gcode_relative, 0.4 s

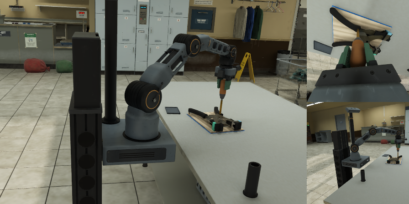R 550 320 193, 1 1 -100, 55 -84 -1, 34. Base. Camera -151 -1150 567, 20 93 -29, 98 -20 5

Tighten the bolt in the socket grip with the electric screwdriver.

G91 G1 X0.0 Y0.0 Z0.0 A0.0 B0.0 C0.0 S24.1
